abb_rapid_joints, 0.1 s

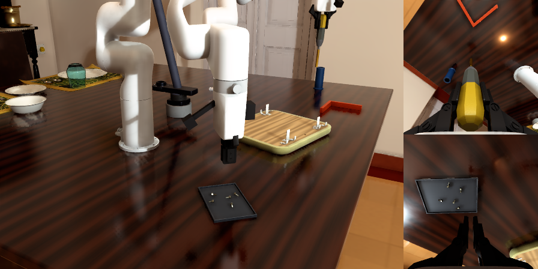R joints 91 9 -110 144 14 40 109, 426 -457 100, 0 0 -100, -66 75 0, 8. L joints 59 -50 -56 116 -40 96 -30, 402 507 326, -1 0 -100, -64 -77 0, 31. Camera 766 -1201 454, -45 82 -35, 88 48 0
T_ROB_R: MoveAbsJ [91.4,8.8,-110.2,143.8,13.5,40.0,109.4], vmax, fine, tool0;
T_ROB_R: g_MoveTo 7.6;
T_ROB_L: MoveAbsJ [58.9,-49.8,-56.1,115.7,-40.0,96.4,-29.6], vmax, fine, tool0;
T_ROB_L: g_MoveTo 31.4;

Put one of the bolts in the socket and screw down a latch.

T_ROB_R: MoveAbsJ [82.8,-2.0,-106.2,143.1,-3.2,36.7,120.5], vmax, fine, tool0;
T_ROB_R: g_MoveTo 8.8;
T_ROB_L: MoveAbsJ [59.1,-47.0,-52.3,118.2,-35.4,94.1,-17.6], vmax, fine, tool0;
T_ROB_L: g_MoveTo 0.0;
